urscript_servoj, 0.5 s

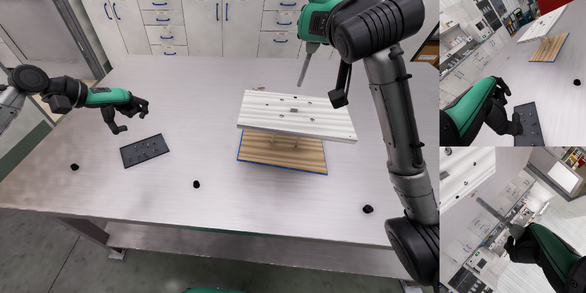R joints 52 18 -24 116 0 -74 -65, 641 -173 358, 81 -58 -10, 56 81 -17, 0, tips 35 63 103, 20 37 68, 5 37 68, -9 32 64, -21 31 62. L joints 27 55 -4 104 84 -71 -24, 526 293 138, 6 -18 -98, -75 64 -16, 26, tips 17 -18 107, 16 -74 107, 6 -44 74, -10 -40 66, -21 -39 60. Torso joints 205. Base. Head 6 39. Camera 159 9 490, 65 9 -75, 11 -99 -2
servoj([0.9072, 0.3197, -0.4239, 2.0258, -0.0008, -1.2963, -1.1258]) # right
rq_move(255) # right
set_thumb([0.035, 0.063, 0.103]) # right
set_index([0.020, 0.037, 0.068]) # right
set_middle([0.005, 0.037, 0.068]) # right
set_ring([-0.009, 0.032, 0.064]) # right
set_little([-0.021, 0.031, 0.062]) # right
servoj([0.4737, 0.9680, -0.0758, 1.8066, 1.4700, -1.2324, -0.4206]) # left
rq_move(186) # left
set_thumb([0.017, -0.018, 0.107]) # left
set_index([0.016, -0.074, 0.107]) # left
set_middle([0.006, -0.044, 0.074]) # left
set_ring([-0.010, -0.040, 0.066]) # left
set_little([-0.021, -0.039, 0.060]) # left
set_torso([0.205])
set_base([0.000, 0.000, 0.0000])
set_head([0.1094, 0.6782])

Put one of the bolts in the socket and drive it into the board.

servoj([0.9089, 0.3186, -0.4220, 2.0268, 0.0029, -1.3010, -1.1261]) # right
set_thumb([0.034, 0.065, 0.102]) # right
set_index([0.021, 0.044, 0.059]) # right
set_middle([0.005, 0.042, 0.057]) # right
set_ring([-0.010, 0.043, 0.052]) # right
set_little([-0.021, 0.040, 0.050]) # right
servoj([0.7722, 0.7706, -0.3321, 1.3289, 1.4068, -1.3181, -0.6835]) # left
rq_move(235) # left
set_thumb([0.018, -0.030, 0.106]) # left
set_index([0.018, -0.062, 0.108]) # left
set_ring([-0.009, -0.040, 0.067]) # left
set_base([0.000, 0.000, 0.0001])
set_head([0.1112, 0.6782])
